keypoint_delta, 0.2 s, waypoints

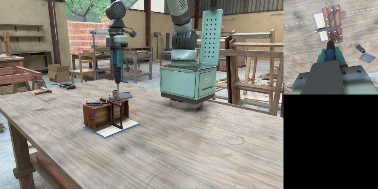R -111 107 943, 0 100 -1, -72 0 70, 31. Camera 389, 0 26 97, 100 1 0

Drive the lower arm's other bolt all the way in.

R499503500480500521524500479
